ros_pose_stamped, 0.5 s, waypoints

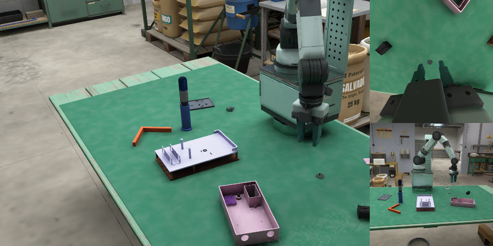R 251 331 175, 0 0 -100, 42 -91 0, 38. Camera 1069 1182 854, -38 -80 -46, -88 46 -8
pose: {position: {x: 0.2511, y: 0.3314, z: 0.1753}, orientation: {x: -0.976, y: -0.216, z: -0.001, w: 0.000}}
gripper: {position: 0.0383}

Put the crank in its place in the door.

pose: {position: {x: 0.1780, y: 0.3201, z: 0.0462}, orientation: {x: -0.941, y: -0.337, z: -0.002, w: -0.001}}
